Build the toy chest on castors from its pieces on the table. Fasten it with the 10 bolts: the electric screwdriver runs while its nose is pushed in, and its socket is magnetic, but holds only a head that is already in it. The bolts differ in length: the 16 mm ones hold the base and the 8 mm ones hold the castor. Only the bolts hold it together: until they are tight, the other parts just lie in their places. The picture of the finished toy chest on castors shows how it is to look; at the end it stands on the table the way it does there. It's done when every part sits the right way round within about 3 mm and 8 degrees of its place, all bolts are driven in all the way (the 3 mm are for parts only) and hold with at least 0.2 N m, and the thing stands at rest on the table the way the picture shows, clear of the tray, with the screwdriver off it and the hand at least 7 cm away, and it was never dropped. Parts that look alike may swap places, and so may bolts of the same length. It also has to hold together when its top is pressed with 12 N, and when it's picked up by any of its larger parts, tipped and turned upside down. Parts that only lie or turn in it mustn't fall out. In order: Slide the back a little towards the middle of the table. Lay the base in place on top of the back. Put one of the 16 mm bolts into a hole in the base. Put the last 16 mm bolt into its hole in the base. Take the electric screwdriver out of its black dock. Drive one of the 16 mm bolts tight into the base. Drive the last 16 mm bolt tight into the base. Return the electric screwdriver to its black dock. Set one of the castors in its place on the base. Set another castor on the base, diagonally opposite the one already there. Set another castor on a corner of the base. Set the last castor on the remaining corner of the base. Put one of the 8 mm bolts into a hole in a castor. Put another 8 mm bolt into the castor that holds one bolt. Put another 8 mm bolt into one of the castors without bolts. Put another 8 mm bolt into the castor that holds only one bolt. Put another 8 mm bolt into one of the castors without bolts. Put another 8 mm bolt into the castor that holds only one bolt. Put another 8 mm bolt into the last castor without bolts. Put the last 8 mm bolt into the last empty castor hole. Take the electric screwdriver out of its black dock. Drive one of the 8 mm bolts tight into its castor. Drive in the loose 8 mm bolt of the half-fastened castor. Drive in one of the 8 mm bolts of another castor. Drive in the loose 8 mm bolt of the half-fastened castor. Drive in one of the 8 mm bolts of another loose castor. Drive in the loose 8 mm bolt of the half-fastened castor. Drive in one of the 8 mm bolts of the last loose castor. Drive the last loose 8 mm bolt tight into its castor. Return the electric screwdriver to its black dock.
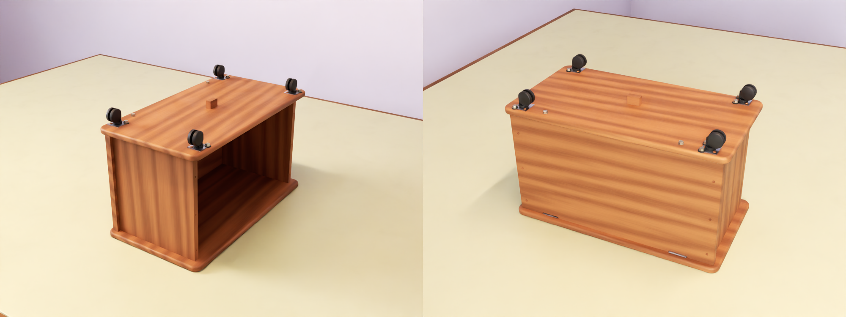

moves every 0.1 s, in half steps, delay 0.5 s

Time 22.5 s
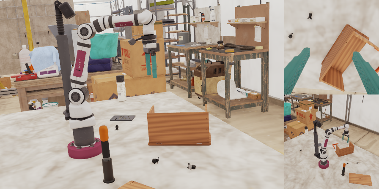C513 R506563606501600499477501597080

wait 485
R500500500500500500496
R504506502500502500500
R508514504500506500486
R517528508500512500500
R526544514500520500485
R538562520500528500500
R547574524500534500487
R557586527500534500500
R561592529501532497494
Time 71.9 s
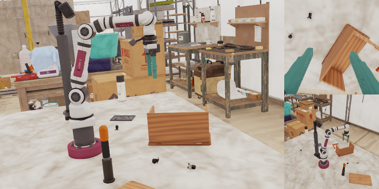C513 R507564606501600499479501598066

R560594532501528497500
R557588534501522497500
R549578530501514497500
R542566523501508497500
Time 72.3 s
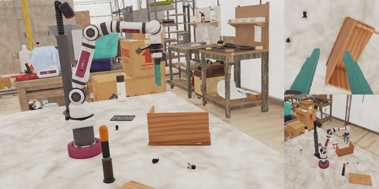C513 R515576610500600498497502600039

R532550515
R521532510
R513518505
hold
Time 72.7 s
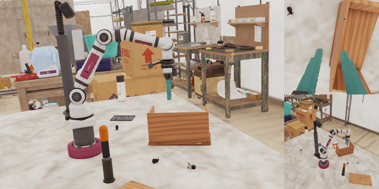C513 R525593615500600498515502599033

hold
hold
hold
hold
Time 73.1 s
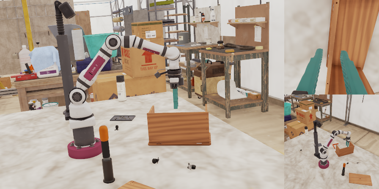C513 R533606620500600498520502598033

hold
hold
hold
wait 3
R500502500
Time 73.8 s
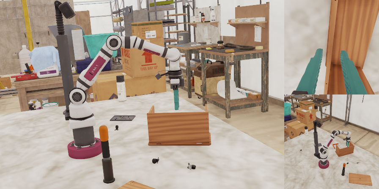C513 R534607620501600498520502598033

R500506500
R500512500
R499518498
R497526499
R498534501
R501542502
R500546500
R498546501
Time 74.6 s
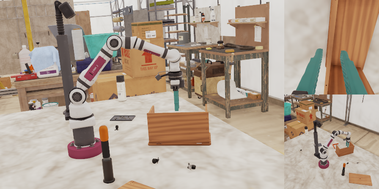C513 R534608620501600498520502598033

R498540501
R500530500
R499520498
R499514498
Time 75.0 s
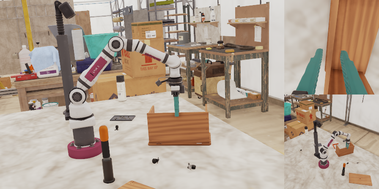C513 R534616620501600498520502598033

hold
hold
R500500500500500500467
hold
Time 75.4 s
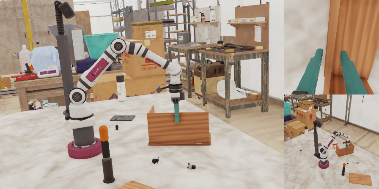C513 R534624620501600498520502598033

hold
hold
hold
hold
hold
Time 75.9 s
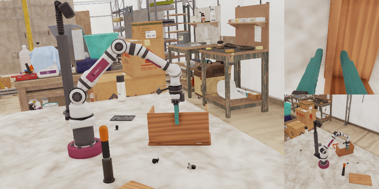C513 R534625620501600498520502598033

hold
hold
hold
hold
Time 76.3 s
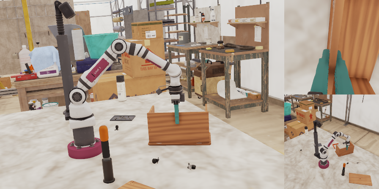C513 R534625620501600499521501598008

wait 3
R501498502
R500494500
R496490498500496500500
R491486494500494500500
R484482491502490499500
R478476486503484501500
R469482480503478501500
R464492476502476499500
R467500476502478499500
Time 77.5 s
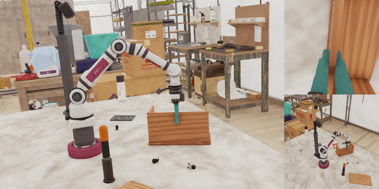C513 R533625620501600498520502598008

R472502483502482503500
R481506489501488502500
R488508493502492499500
R493506497503496501500
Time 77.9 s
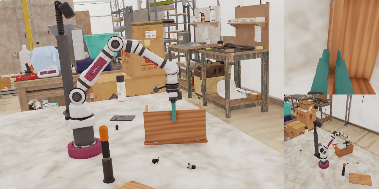C513 R530622617500600498510502600008

R497502499
R500500500503500501500
R499504503503500501521
hold
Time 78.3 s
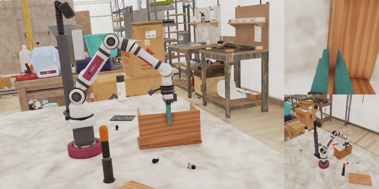C513 R523623613501600498493502600008

hold
R500500500
hold
hold
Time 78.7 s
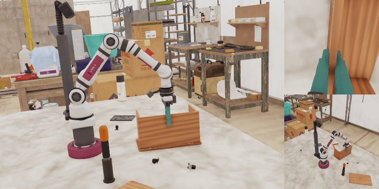C513 R522625612502600499491502600008

hold
hold
hold
hold
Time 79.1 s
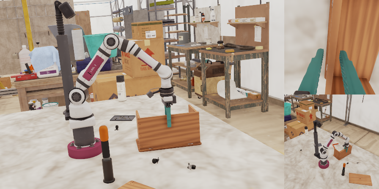C513 R522625613501600499491501600029

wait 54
R500494500
R501486502
R501474502
R502464499
R501450497
R501442497
R496440491
R492448481
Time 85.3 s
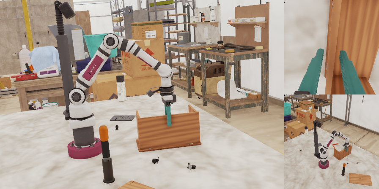C513 R522624613501600499491501600029

R483460468
R475474452500500500503
R465488434500504500500
R462500419497508499500
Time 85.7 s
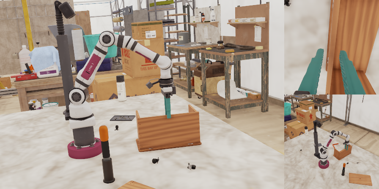C513 R522614612501600499491501600029

R462508408497514499495
R463514399497520499494
R467520394496526498500
R473526393495528496500
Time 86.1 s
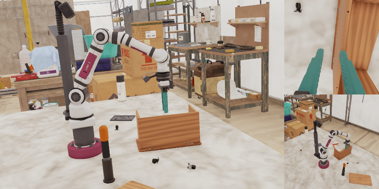C513 R519605606501600500492501600029

R476530393495530496500
R478532392493530497500
R482532391495528496500
R487534391495526496500
